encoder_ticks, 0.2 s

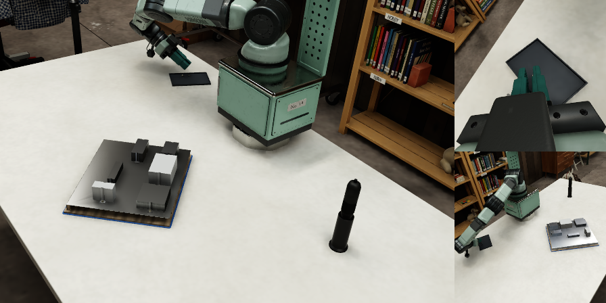R joints 61 91 -50 60 25 92 136, -24 -473 811, -44 69 -58, 84 54 0, 11. Camera 1040 1033 1687, -54 -62 -57, -78 62 7
2738,3080,1483,2732,2333,3099,3599,11

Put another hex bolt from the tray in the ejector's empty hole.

2737,3090,1486,2737,2337,3088,3602,11
